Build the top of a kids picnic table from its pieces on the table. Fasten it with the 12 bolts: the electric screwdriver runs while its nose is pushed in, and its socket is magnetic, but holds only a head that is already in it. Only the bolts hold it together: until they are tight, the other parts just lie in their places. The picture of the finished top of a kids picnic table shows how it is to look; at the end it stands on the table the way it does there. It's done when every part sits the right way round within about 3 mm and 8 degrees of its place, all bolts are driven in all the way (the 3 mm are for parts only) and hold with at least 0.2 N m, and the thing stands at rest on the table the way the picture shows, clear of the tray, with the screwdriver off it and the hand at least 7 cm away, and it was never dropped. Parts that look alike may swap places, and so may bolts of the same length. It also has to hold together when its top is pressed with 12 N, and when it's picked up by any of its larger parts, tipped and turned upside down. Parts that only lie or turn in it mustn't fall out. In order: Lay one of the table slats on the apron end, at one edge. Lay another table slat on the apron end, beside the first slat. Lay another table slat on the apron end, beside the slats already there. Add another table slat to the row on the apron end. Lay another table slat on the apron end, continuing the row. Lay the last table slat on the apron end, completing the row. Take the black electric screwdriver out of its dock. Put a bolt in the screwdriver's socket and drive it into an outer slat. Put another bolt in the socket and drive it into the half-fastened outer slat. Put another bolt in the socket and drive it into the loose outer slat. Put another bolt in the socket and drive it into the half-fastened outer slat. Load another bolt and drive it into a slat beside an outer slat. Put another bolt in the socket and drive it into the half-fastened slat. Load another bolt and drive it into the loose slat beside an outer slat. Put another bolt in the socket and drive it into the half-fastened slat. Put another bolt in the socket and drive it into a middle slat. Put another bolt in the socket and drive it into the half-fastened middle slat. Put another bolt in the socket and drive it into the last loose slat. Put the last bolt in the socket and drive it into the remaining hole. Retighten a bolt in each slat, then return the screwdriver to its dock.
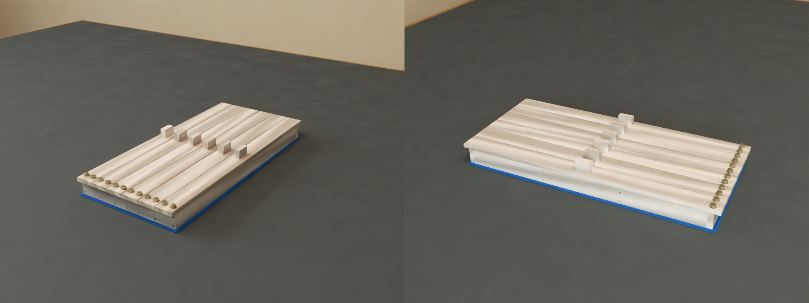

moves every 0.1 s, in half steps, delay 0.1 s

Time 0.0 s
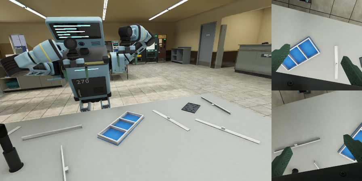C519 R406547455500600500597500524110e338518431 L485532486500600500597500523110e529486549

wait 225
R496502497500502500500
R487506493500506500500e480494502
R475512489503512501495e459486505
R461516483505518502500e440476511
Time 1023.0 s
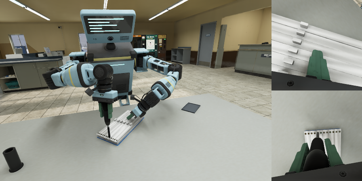C519 R460579392496599490407500537034e391536425 L483608437434569529542502591000e566545476

hold
hold
hold
hold
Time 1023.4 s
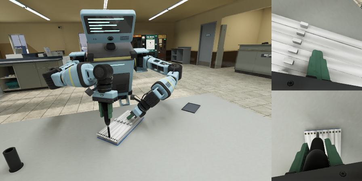C519 R460579392496599490407500537034e391536425 L483608437434569529542502591000e566545476

hold
hold
hold
hold
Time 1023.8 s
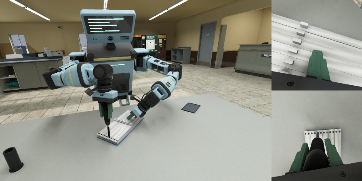C519 R460579392496599490407500537034e391536425 L483608437434569529542502591000e566545476

hold
R500502500
R500508500
R500510500
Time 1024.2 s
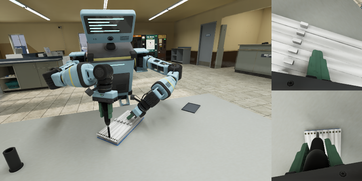C519 R460579392496599490407500537034e391536425 L483608437434569529542502591000e566545476

R500510500
hold
R500506500
hold
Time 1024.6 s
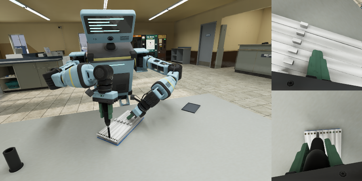C519 R460580392496599490407500537033e391536425 L483608437434569529542502591000e566545476

R500508500
hold
hold
R497508499
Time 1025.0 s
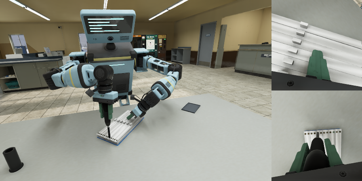C519 R460580392497599490407501537034e391536425 L483608437434569529542502591000e566545476

hold
hold
hold
hold
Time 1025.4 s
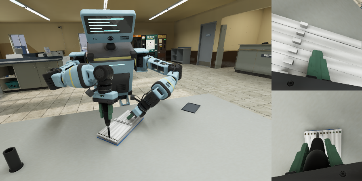C519 R460580393496599490407500537034e391536425 L483608437434569529542502591000e566545476

hold
R500508500
hold
hold
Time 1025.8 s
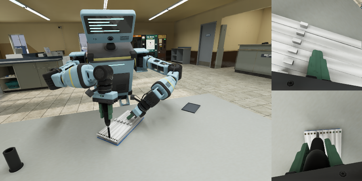C519 R460580393497599490407501537033e391536425 L483608437434569529542502591000e566545476

R499508498
hold
hold
Re503518501
